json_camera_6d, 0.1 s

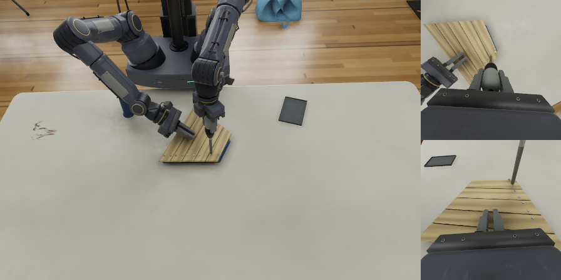R -75 -20 1265, 81 50 29, -25 76 -60, 10. L -3 -49 1088, 3 63 78, 58 62 -53, 33. Base. Camera 1011, -4 -63 -77
{"right": {"position": [-0.075, -0.020, 1.265], "rotation": [0.525, -0.420, -0.741, -0.248, 0.757, -0.605], "gripper": 0.010}, "left": {"position": [-0.003, -0.049, 1.088], "rotation": [0.814, -0.468, 0.345, 0.580, 0.619, -0.529], "gripper": 0.033}, "base": [0.000, 0.000, 0.000]}

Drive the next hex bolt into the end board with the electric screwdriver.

{"right": {"position": [-0.074, -0.020, 1.265], "rotation": [0.525, -0.419, -0.741, -0.248, 0.757, -0.604], "gripper": 0.010}, "left": {"position": [-0.003, -0.044, 1.093], "rotation": [0.814, -0.466, 0.347, 0.580, 0.618, -0.531], "gripper": 0.023}, "base": [0.000, 0.000, 0.000]}
